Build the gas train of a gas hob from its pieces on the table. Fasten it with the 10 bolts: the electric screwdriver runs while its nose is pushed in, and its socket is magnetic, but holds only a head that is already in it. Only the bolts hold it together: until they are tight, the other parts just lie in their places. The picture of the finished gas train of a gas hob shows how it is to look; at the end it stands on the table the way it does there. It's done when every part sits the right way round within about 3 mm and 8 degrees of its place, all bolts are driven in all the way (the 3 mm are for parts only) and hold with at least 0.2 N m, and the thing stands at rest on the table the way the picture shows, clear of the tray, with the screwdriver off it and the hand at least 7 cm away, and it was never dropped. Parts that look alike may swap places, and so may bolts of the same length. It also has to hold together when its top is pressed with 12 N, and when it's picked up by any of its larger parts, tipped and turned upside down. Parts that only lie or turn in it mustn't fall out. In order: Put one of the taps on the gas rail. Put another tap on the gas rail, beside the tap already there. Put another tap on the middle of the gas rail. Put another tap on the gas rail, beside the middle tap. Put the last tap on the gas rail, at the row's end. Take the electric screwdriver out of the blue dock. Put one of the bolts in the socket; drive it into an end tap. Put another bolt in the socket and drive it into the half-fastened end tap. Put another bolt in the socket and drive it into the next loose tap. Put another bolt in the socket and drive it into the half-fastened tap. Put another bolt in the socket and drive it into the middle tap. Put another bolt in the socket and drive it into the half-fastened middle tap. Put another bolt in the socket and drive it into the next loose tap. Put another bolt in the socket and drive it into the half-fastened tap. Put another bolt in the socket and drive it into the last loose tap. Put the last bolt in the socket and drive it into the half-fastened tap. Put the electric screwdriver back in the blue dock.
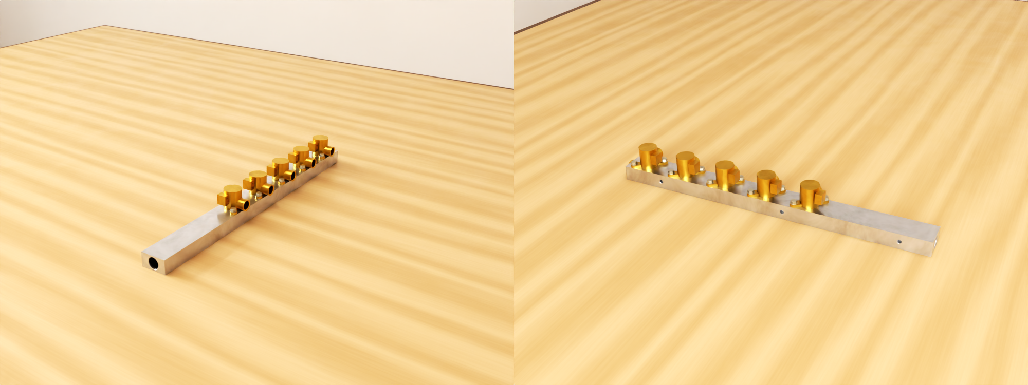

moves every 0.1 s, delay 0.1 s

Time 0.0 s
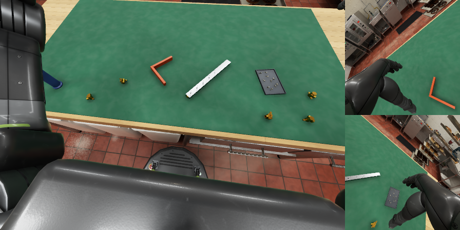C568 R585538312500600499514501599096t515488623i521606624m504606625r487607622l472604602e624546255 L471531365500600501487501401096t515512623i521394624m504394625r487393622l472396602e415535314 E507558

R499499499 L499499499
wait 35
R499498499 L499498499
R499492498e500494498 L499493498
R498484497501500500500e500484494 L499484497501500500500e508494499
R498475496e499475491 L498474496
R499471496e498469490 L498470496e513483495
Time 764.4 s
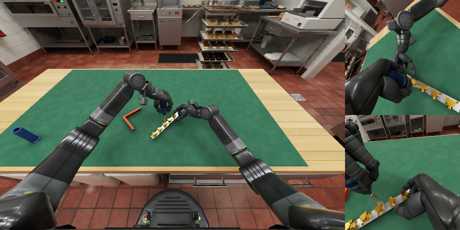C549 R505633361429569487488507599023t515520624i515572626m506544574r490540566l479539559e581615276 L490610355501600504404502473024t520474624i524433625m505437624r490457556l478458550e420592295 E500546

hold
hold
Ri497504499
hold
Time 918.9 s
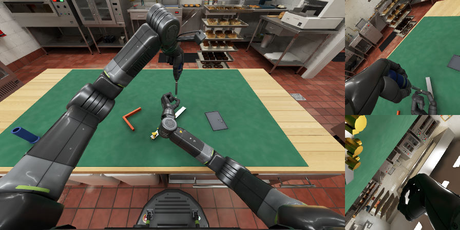C550 R504601368565503576424499565000t518541606i519553608m507544566r490542558l478540554e555615274 L503564366501600501473501404024t519474624i525436625m504435625r490457556l478458550e438557307 E500546

R500490499
R500492499
R500495499 Li497514495
R500496499
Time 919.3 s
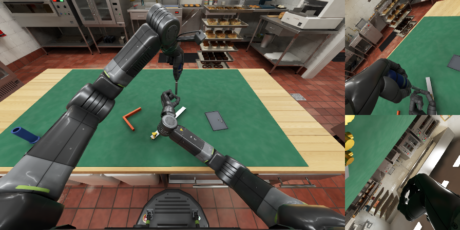C550 R504597368565503576424499565000t518541606i519553608m507544566r490542558l478540554e555614275 L503564366501600501473501404024t519474624i525436625m504435625r490457556l478458550e438557307 E500546

R500497499
hold
R501497500
R502498500
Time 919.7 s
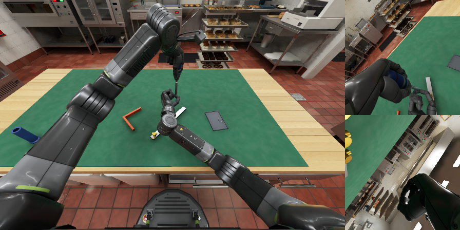C550 R504597368565503576424499565000t518541606i519553608m507544566r490542558l478540554e555614276 L503564366501600501473501404024t519474624i524436625m504435625r490457556l478458550e438557307 E500546

R502498500
hold
R501498500
hold
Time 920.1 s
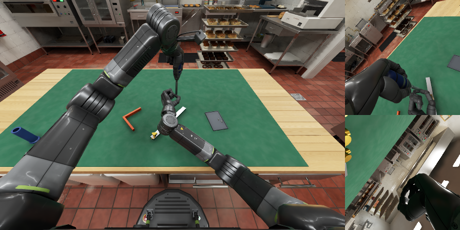C550 R505596368565503576424499565000t518541606i519553608m507544566r490542558l478540554e555614276 L503564366501600501472502404024t519474624i524435625m504435625r490457556l478458550e438557307 E500546

R500497499
R500498499
R500499499
R500502499
R500504499
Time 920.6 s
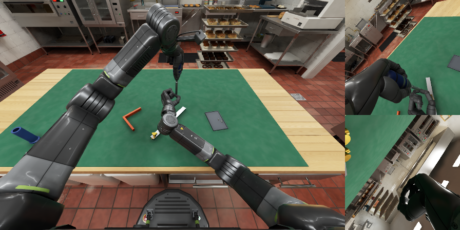C550 R504596368565503576424499565000t518541606i519553608m507544566r490542558l478540554e555614276 L503564366502600501473502404024t519474624i524435625m504435625r490457556l478458550e438557307 E500546

R501506499
R501508499 Lt500467487
R500509499
R500510499
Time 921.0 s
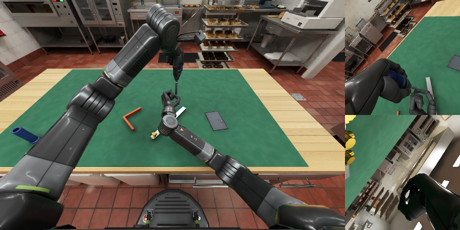C550 R505599368565503576424499565000t518542606i519553607m507544566r490542558l478540554e555614275 L503564366501600501473502404024t519474624i524435625m504435625r490457556l478458550e438557307 E500546

R500509499
R500496499
R500491499
hold
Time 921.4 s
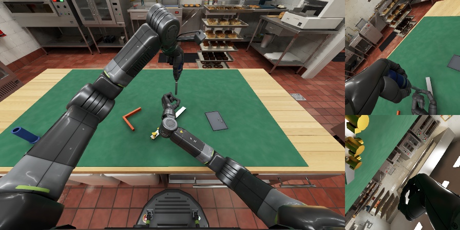C550 R505602368565503576424499565000t518542606i519553607m507544566r490542558l478540554e555615274 L503564366501600501473501404024t518474624i524436625m504435625r490457556l478458550e438557307 E500546

hold
hold
hold
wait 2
Li497515495
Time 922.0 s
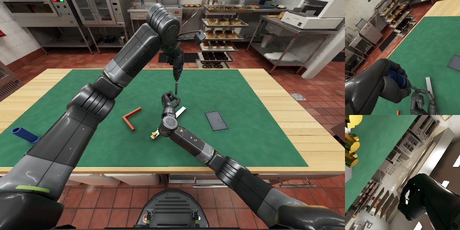C550 R505600368565503576424499565000t518542606i519553607m507544566r490542558l478540554e555615274 L503564366501600501473501404024t518474624i524436625m504435625r490457556l478458550e438557307 E500546

hold
hold
Li498515495
hold
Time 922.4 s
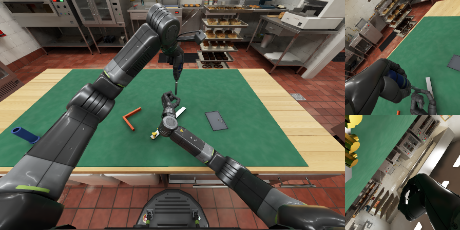C550 R505600368565503576424499565000t518542606i519553607m507544566r490542558l478540554e555615274 L503564366501600501473501404024t518474624i523435625m504435625r490457556l478458550e438557307 E500546

hold
hold
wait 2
Lt499467487
hold
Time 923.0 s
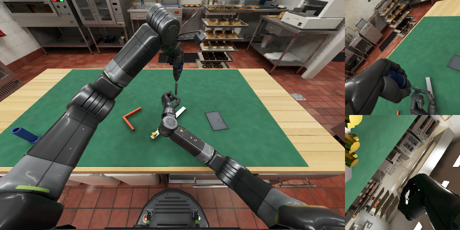C550 R505600368565503576424499565000t518542606i519553607m507544566r490542558l478540554e555615274 L503564366501600501473501404024t518474624i524435625m504435625r490457556l478458550e438557307 E500546

hold
Re508491511
Re518481523
Re523472531
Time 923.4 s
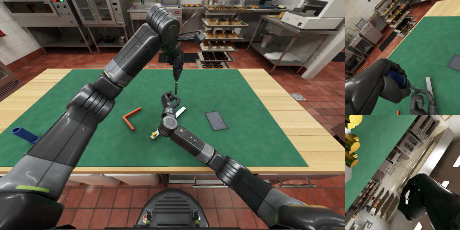C550 R504600368565502576424499565000t518542606i519553607m507544566r490542558l478540554e558611278 L503564366501600501473501404024t518474624i524435625m504435625r490457556l478458550e438557307 E500546

R500499499e520468532
Re516466531
Re513464529
Re510462527
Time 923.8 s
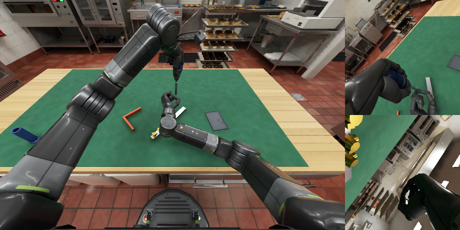C550 R504600368564502576424499565000t518542606i519553607m507544566r490542558l478540554e565598291 L503564366501600501473501404024t518474624i524435625m504435625r490457556l478458550e438557307 E500546

Re506461525
Re502460523
Re499459521
Re495459519
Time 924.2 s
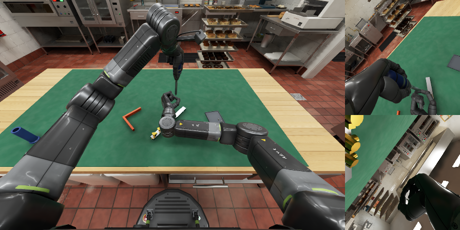C550 R504600368564502576424499564000t518542606i519553607m507544566r490542558l478540554e567582300 L503564366501600501473501404024t518474624i524435625m504435625r490457556l478458550e438557307 E500546

R500499499e492458517
Re489458515
Re486459512
Re484463510
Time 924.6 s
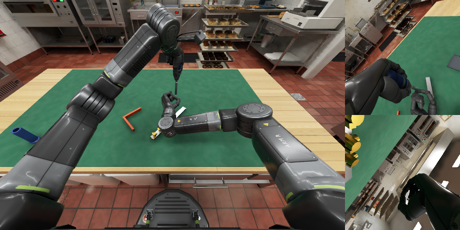C550 R505600368564502577423499564000t518542606i519553607m507544566r490542558l478540554e563566306 L503564366501600501473501404024t518474624i524435625m504435625r490457556l478458550e438557307 E500546

hold
hold
hold
hold
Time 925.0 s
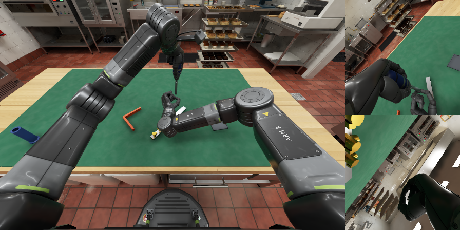C549 R508602372564502577423499564000t518542606i519553607m507544566r490542558l478540554e565562311 L507566370501600501473501404024t518474624i524435625m504435625r490457556l478458550e442559311 E500546

hold
hold
hold
hold
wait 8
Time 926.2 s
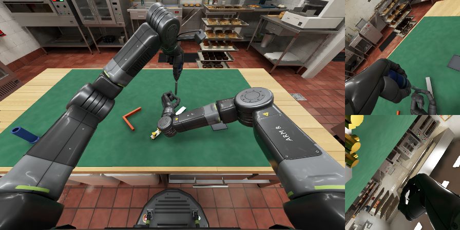C550 R505600368564502576424499565000t518542606i519553607m507544566r490542558l478540554e560560307 L503564366501600501473501404024t518474624i524435625m504435625r490457556l478458550e438557307 E500546

hold
hold
hold
hold
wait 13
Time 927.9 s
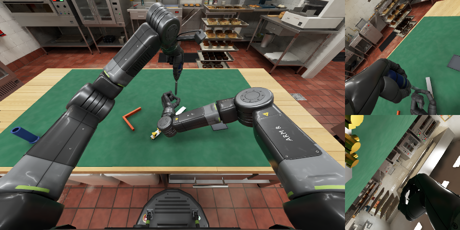C550 R505600368564502576424499565000t518542606i519553607m507544566r490542558l478540554e560560307 L503564366501600501473501404024t518474624i524435625m504435625r490457556l478458550e438557307 E500546

hold
hold
hold
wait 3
R499499497t501506497i501494497r500500501
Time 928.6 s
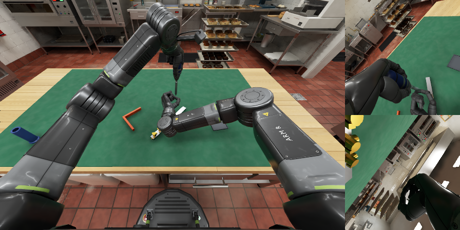C550 R505600368564502576424499565000t518542606i519553607m507544566r490542558l478540554e560560307 L503564366501600501473501404024t518474624i524435625m504435625r490457556l478458550e438557307 E500546

R495499493t502512493i502489493
R494500487499500501500t503517489i503484489m500501499r500500499l500501499e495499500
R497501482496500504500t503517488m500501498r500501498l500501498
R505502479492500508500t503517488i503484489m500501498
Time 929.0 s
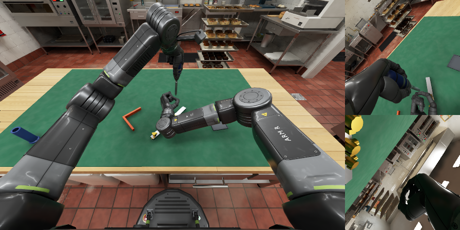C550 R503600365564504576424499564000t518543606i519552607m507544566r490542559l478541553e560560307 L503564366501600501473501404024t518474624i524435625m504435625r490457556l478458550e438556307 E500546

R516503477488501512500t503517488m500500498r499501498
R529503478484501516500 L499500498
R541503480480501520500t503518487m500500499l500501499e561493487 L497503495500501500500
R546502483478501522500t503517488r500500499 L494507492500502500500
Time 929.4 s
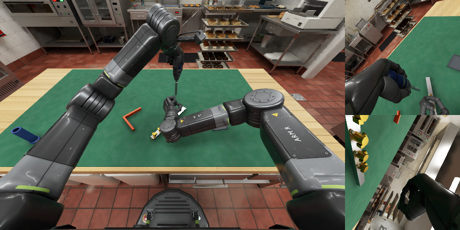C549 R515605360561530573424497565000t518543606i520551608m507545564r490543556l478541552e581561309 L506567370501600501473501404024t518474624i524435625m504435625r490457556l478458550e441560311 E500546

R541502486477501523500i503485489 L490511487500503500500e479507497
R531503490477501524500t503516489i503486490l501500500 L485516483500504500500
R517502495477500524500r500500501 L480521480500505500500m501518492e468516492
R504501499476500523500l501499501 L478525478500506500500
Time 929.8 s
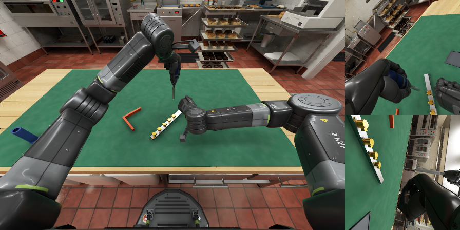C550 R524606351549564559426495567000t517543606i519551608m507545563r490543556l478542551e595557297 L499569362501600501469502405024t518474624i524436625m504435625r490457556l478458550e430561306 E500546

R493500503476501524500t503515489 L477527477500507500500
R486500505476501524500t503515490m500500501e507495496 L478528476499507500500
R484501505476500524500 L479526477499506500500
R484500505476500524500 L480525478499506500500
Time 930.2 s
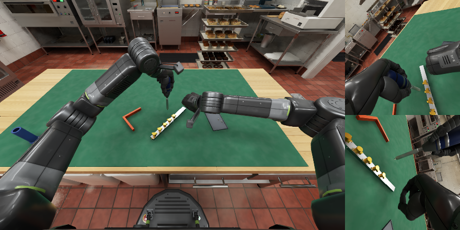C550 R521609351519594528428494570000t517543606i519551608m507545564r490543557l478541552e603555293 L489582352501600501459502409024t518474624i524436625m505435625r490457556l478458550e414573299 E500546

R485502504476501524500i503487491 L480525479500506500500
R485502505476501524500t503514490 L481525482500505500500e478521480
R485502506476501525500 L484525485500504500500
R484503505476501525500 L490522489499503500500
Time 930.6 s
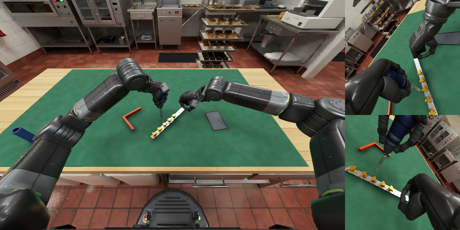C550 R514610352487599495431495572000t517543607i519551608m507545564r490543557l478541552e601559293 L482593344502600501453502412024t518474624i524436625m505435625r490457556l478458550e405581291 E500546

R484505505476501525500 L494518493
R484506504476500525500 L497512497
R484507505476500525500 L499507498
R483507504476501524500 L500503499
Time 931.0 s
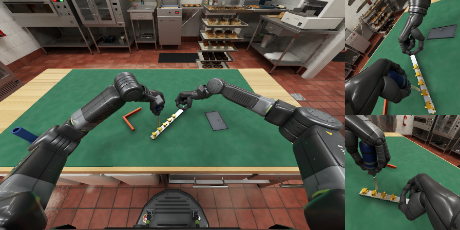C550 R506612354455582464433496574000t517543607i519551608m507545564r490543557l478541552e594572295 L479600342502600500451501413024t518474624i524436625m505435625r490457556l478458550e403584288 E500546

R483507503476501524500 L500500499
R482506500478501522500
R481505497482500519500
R481504494486500515500
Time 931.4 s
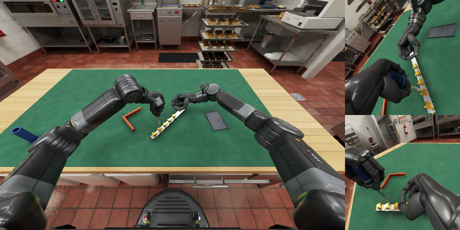C550 R498613354434548443435500576000t517543607i519551608m507545564r490543557l478541552e581584295 L479601342502600500451501413024t518474624i524436625m505435625r490457556l478458550e403584288 E500546

R483503492490500511500
R485501491494501506500
R488499491497500502500
R492498493
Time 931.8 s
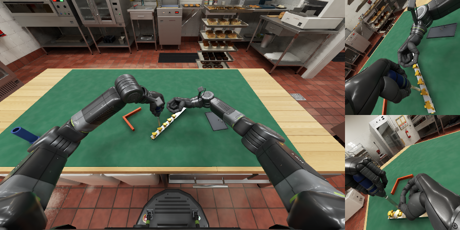C549 R496616355429532438434501575000t517543607i519551608m507545564r490543557l478541552e581590299 L483603346502600500452501413024t518474624i524436625m505435625r490457556l478458550e407586291 E500546

R496498496500500500500 Lt500467487
hold
hold
R501499499
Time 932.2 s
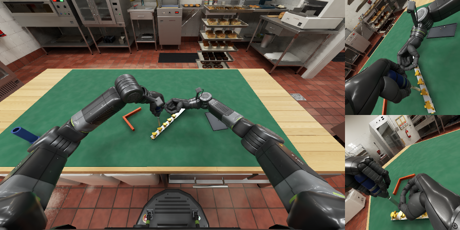C549 R493616354429531437434501575000t517543607i519551608m507545564r490543557l478541552e581591298 L483603346502600500452501413024t518474624i524436625m505435625r490457556l478458550e407586291 E500546

hold
hold
hold
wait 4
Lt501467487
